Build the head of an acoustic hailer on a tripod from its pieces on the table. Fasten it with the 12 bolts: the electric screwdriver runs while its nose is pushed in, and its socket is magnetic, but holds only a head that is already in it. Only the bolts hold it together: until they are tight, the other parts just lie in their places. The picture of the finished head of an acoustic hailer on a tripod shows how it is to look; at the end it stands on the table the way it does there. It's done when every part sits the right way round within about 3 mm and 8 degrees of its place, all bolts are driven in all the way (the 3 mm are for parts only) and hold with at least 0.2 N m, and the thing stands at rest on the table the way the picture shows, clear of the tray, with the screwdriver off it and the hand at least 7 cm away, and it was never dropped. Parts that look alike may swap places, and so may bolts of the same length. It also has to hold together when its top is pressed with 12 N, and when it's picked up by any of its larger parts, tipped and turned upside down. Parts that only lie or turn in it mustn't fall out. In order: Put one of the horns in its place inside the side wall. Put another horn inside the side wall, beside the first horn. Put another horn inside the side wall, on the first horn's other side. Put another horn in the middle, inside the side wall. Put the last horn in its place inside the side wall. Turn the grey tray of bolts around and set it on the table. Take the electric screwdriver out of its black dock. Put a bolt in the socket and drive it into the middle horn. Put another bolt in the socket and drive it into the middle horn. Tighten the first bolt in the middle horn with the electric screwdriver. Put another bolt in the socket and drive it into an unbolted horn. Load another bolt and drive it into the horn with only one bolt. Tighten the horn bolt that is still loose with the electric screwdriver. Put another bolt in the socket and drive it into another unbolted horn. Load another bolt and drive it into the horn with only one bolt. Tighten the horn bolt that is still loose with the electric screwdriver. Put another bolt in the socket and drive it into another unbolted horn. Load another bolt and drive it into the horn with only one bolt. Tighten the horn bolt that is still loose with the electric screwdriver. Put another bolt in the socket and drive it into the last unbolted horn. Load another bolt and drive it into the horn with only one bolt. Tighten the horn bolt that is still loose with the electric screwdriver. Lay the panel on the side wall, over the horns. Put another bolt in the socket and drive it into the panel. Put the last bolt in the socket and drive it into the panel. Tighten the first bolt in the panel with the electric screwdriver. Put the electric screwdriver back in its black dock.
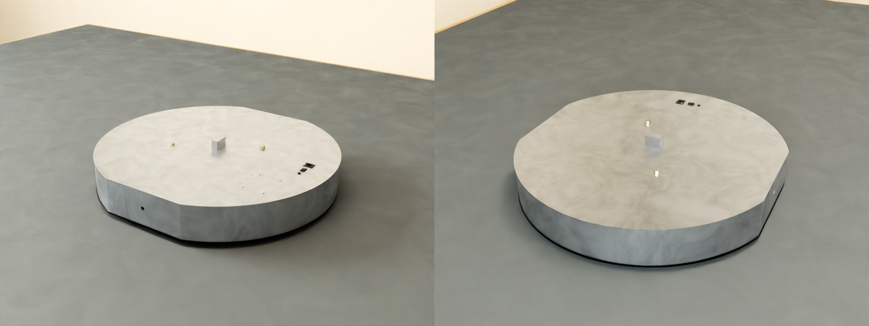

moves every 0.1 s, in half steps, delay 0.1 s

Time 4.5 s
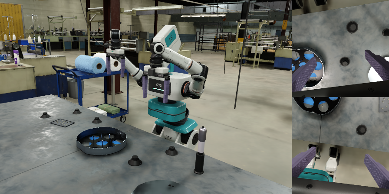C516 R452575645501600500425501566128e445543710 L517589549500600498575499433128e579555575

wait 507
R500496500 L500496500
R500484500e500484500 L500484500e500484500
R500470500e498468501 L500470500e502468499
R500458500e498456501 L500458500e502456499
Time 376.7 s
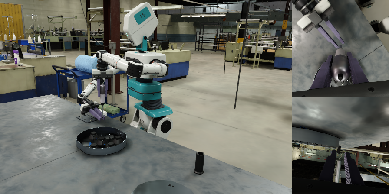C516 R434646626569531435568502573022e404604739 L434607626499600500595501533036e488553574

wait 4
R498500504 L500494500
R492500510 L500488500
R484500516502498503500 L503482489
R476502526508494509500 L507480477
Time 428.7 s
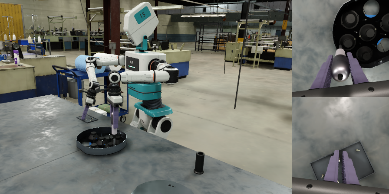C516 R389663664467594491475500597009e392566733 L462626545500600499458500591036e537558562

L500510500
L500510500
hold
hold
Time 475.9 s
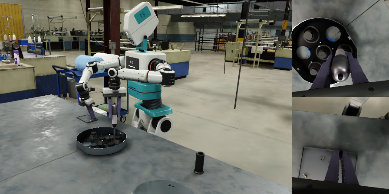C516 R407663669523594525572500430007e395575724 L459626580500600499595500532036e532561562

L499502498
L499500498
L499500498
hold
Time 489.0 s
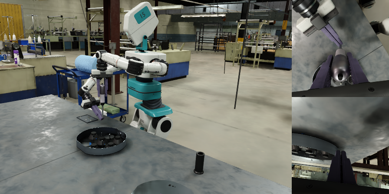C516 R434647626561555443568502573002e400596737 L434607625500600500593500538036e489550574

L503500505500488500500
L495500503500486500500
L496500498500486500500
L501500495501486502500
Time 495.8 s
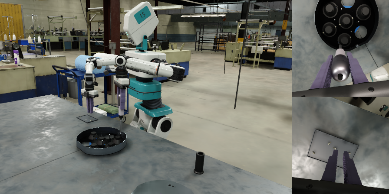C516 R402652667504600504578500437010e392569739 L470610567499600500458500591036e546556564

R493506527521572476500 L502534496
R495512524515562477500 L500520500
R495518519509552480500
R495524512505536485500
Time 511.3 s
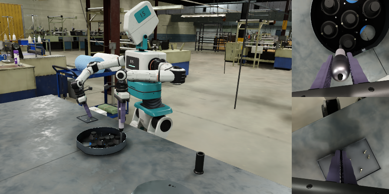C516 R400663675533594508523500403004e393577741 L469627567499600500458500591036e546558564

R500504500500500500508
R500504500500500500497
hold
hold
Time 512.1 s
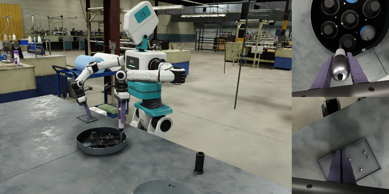C516 R400663675533594508523500403002e393577741 L469627567499600500458500591036e546558564

hold
R500504500500500500508
hold
hold
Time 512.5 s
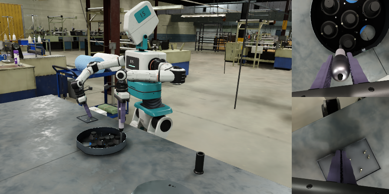C516 R400663675533594507523500403002e393577741 L469627567499600500458500591036e546558564

hold
hold
hold
hold
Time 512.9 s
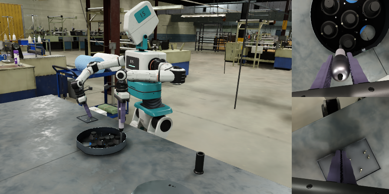C516 R400663675533594507523500403002e393577741 L469627567499600500458500591036e546558564

hold
hold
hold
L500504500
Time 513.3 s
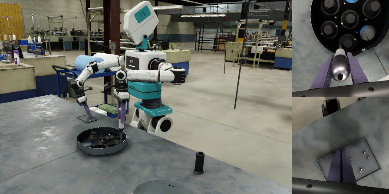C516 R400663675533594507523500403002e393577741 L469627567499600500458500591036e546558564

L499498498
L499486498
L500470500
L494450506
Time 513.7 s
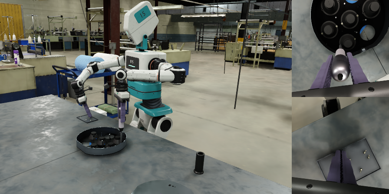C516 R400663675533594508523500403002e393577741 L469625566499600500458500591036e546558564

L484444516
L473454530
L465470539
L462488546
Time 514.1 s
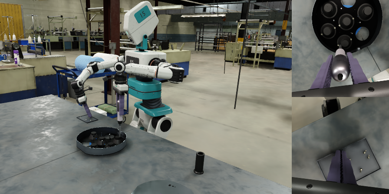C516 R400663675533594508523500403002e393577741 L466615571499600500458500591036e540556563

L466504544
L476514533
L485516518500500500500
L493512509
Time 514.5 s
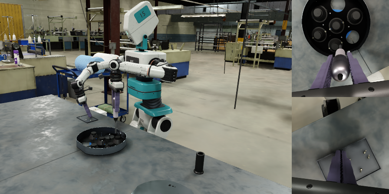C516 R400663675533594508523500403002e393577741 L459616580499600499458500591036e533556562

hold
L500500500
hold
hold
hold
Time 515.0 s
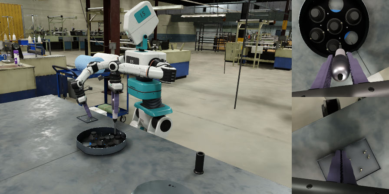C516 R400663675533594508523500403002e393577741 L459617580499600500458500591036e533556562

hold
hold
hold
hold
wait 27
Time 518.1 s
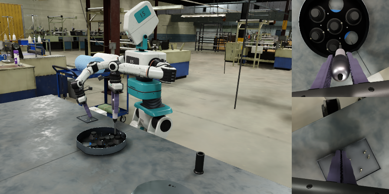C516 R400663675533594508523500403002e393577741 L459617580499600500458500591036e533556562

hold
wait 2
L499502498e503494501
L498514497
L495524496
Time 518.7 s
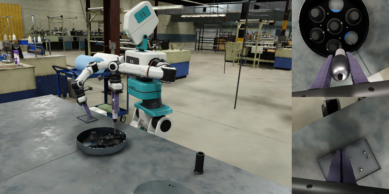C516 R400663675533594508523500403002e393578742 L459618580499600500458500591036e533556562

L496526498
L498520501
L500512500
L500508500
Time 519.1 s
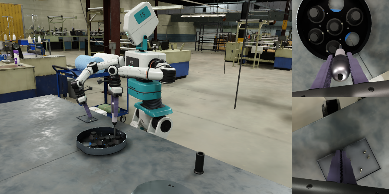C516 R400663675533594508523500403002e393578742 L458623579499600500458500591036e533557562

L499506498
L497504499
L496500498
hold
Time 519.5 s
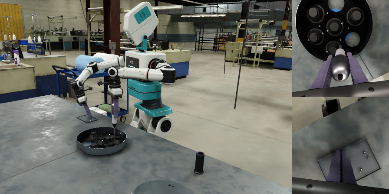C516 R400663675533594508523500403002e393578742 L458625579499600500458500591036e532558562

L503500501
L505500504
L500500504
L494500501
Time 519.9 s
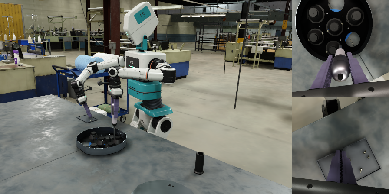C516 R400663675533594508523500403002e393578742 L458625579499600499458500591036e533558562

L496500498
L501500495
L504500500
L504500507
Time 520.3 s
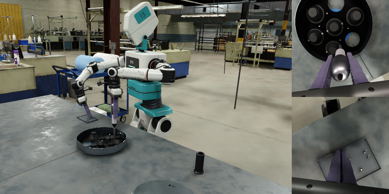C516 R400663675533594508523500403002e393578742 L458625579499600500458499591036e533558562

L504500507
L503500505
hold
hold
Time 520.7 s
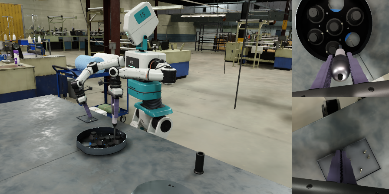C516 R400663675533594508523500403002e393578742 L458625580498600498458501591036e533558562

L502500503
hold
hold
hold
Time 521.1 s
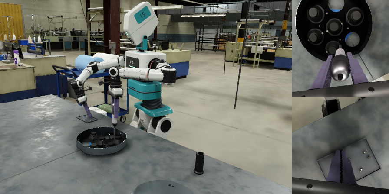C516 R400663675533594508523500403002e393578742 L458625580498600498458501591036e534558562

hold
hold
L500502500
L496502498
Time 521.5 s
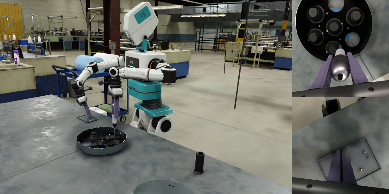C516 R400663675533594508523500403002e393578742 L458625580498600498458501591036e533558562

L496504498
hold
L499506498
L499508498
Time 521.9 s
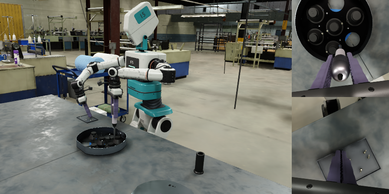C516 R400663675533594508523500403002e393578742 L458625579499600499458500591036e532558562

L500508500
L500508500
L500510500
hold
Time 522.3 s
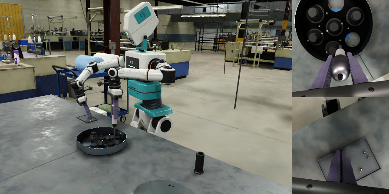C516 R400663675533594507523500403002e393578742 L458626579499600499458500591036e532558562

L500510500
L499512498
hold
hold
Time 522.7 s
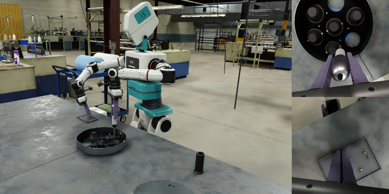C516 R400663675533594507523500403002e393578742 L458626579500600499458500591036e532559562

hold
hold
L500508500
hold
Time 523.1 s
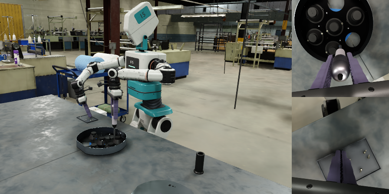C516 R400663675533594507523500403002e393578742 L458626579500600500458500591036e532559562

hold
hold
hold
hold
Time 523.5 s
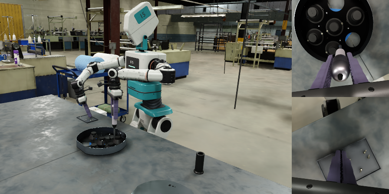C516 R400663675533594507523500403002e393578742 L458626579500600499458500591036e532559562

hold
hold
hold
hold
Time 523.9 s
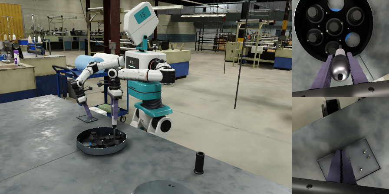C516 R400663675533594507523500403002e393578742 L458627579500600499457500590036e532559562

hold
hold
hold
hold
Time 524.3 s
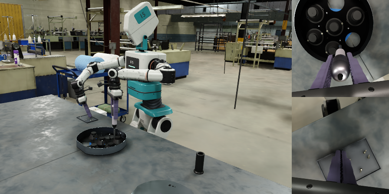C516 R400663675533594507523500403002e393578742 L458627579499600499458500591036e532559562

hold
hold
hold
hold
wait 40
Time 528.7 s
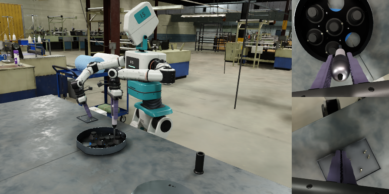C516 R400663675533594507523500403002e393578742 L458627579500600499458500591036e532559562

hold
hold
hold
hold
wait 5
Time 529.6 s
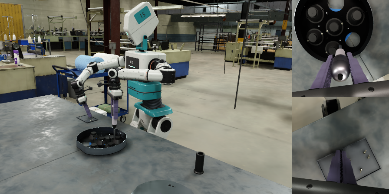C516 R400663675533594507523500403002e393578742 L458627579500600499458500591036e532559562

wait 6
R500502500502500499490 L500506500
R500498500 L500500500
R502490499 L500492500
R501480497499494503500 L500474500
R501474495499486505500 L498454501
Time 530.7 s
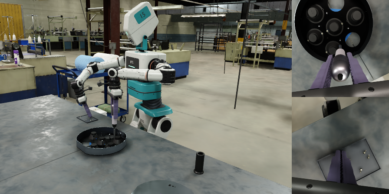C516 R400662674533594508524500403002e393577741 L458626579499600499458500591036e533558562

R504474491496472509500 L493438509
R506478483495456515500 L490442518
R511484475491440520500 L482452529
R512488470484430521500 L479464538
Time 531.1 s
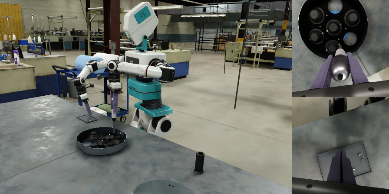C516 R401656671521597512549500413002e392573737 L456614582499600500458500591036e529555562

R513490467482426520500 L474472546
R514490464478424518500 L472478551
R517490462476424514500 L472482551e455482506
R520488463476424510500 L472482551
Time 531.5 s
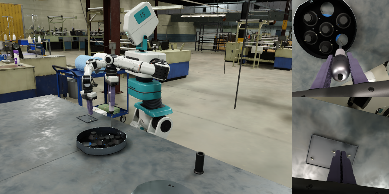C516 R405654664501600504588501453002e392570735 L451608592500600500458500591036e519551563

R520488463474424506500 L471482552
R523488461470424501500 L468482552
R527488459470426497500 L468482552
R532488456468428493500 L471482552
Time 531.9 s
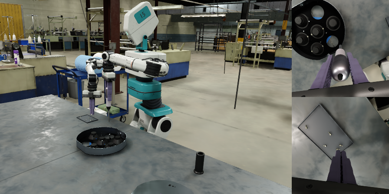C516 R410651655501599483600501509002e392571740 L444605604500600500458500591036e508549566

R540492446462434487500 L472482551
R547494437455442480500e506534522 L472480551
R559496428449452470500 L472478551
R562492421446460464500 L473480549
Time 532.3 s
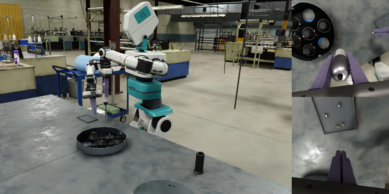C516 R421649641530585457582500557002e393579744 L437600617499600500458500591036e497545570

R557492424451468464500 L476482542
R550492435459476466500 L479484536
R539494456470484473500 L486490527
R526496473481490483500 L491494517e490488511
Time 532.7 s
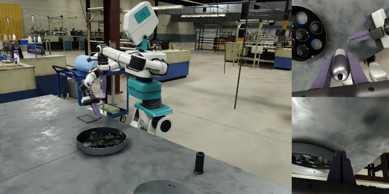C516 R432647628557559443570502572002e400595739 L433597625499600500458500591036e489543575

R512498488 L495496508
R505500497499498498500
R500500500
hold
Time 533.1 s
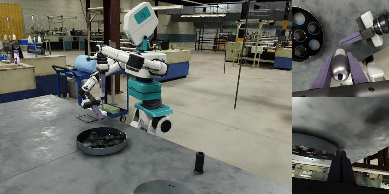C516 R434646626561555442568502573002e401597738 L432597626499600500458500591036e489542576

R500500500500500500500
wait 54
L500500500
L500508500
L500518500
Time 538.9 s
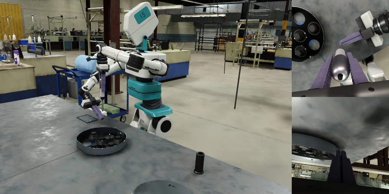C516 R434647626561555442568502573002e401597738 L432598626499600500458500591036e489542576

L500528500
L500530500
L501526497
L499520498
